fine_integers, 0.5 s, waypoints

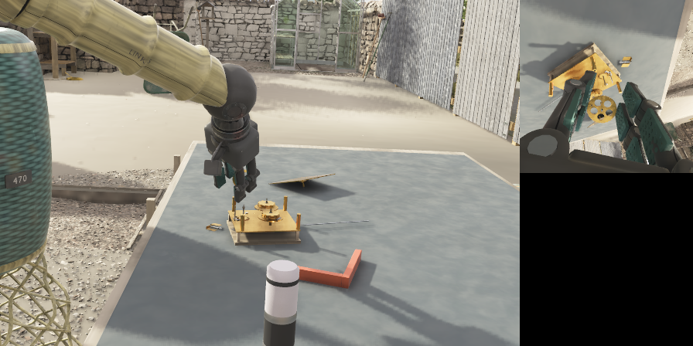R 608 153 137, -27 56 -78, -93 7 37, 38. Camera 1145 -717 428, -47 84 -26, 87 50 5
60758,15274,13725,-18071,21708,9563,3763

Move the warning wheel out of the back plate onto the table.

61821,12422,13725,-11493,27339,12659,2823
